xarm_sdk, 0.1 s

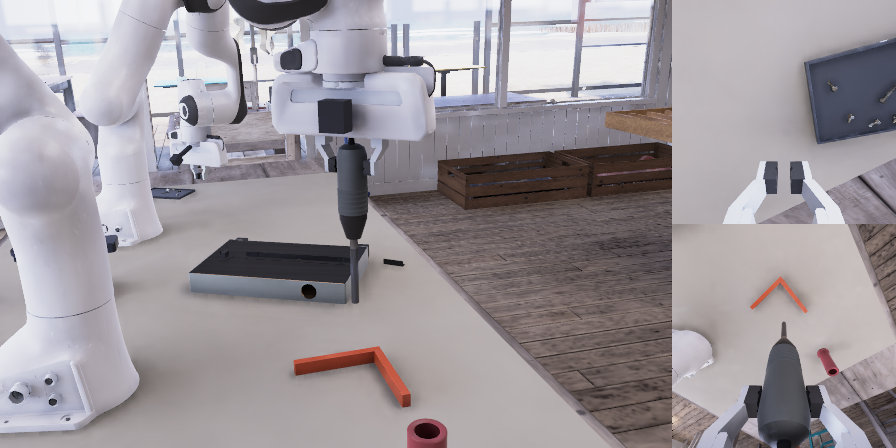R 431 -469 323, 0 0 -100, 78 -63 0, 38. L 235 702 59, 0 -1 -100, -73 68 -1, 11. Camera 260 -1189 486, 19 93 -31, 98 -21 -4
right.set_servo_cartesian([430.8, -469.4, 322.7, -179.9, 0.1, 51.2])
right.set_gripper_position(400)
left.set_servo_cartesian([234.5, 702.4, 58.7, -179.7, -0.1, -133.2])
left.set_gripper_position(113)

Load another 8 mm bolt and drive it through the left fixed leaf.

right.set_servo_cartesian([430.9, -469.3, 323.8, -179.9, 0.2, 51.2])
right.set_gripper_position(0)
left.set_servo_cartesian([192.8, 729.4, 56.7, -179.7, -0.1, -123.6])
